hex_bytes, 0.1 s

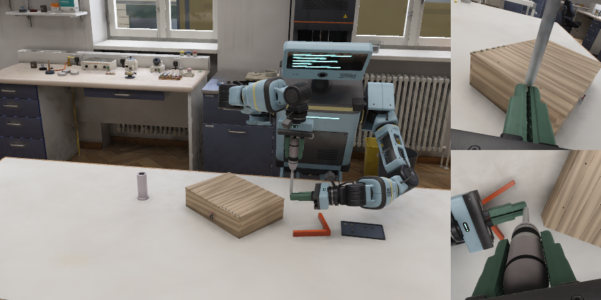R 235 593 1478, 0 100 1, -97 0 25, 33. L 244 752 1476, -95 16 25, 25 -1 97, 2. Base. Camera 1643, 0 37 93, 100 -1 0

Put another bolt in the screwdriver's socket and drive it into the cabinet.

8017F9807800800800FFF800800800800800800FFF800800800
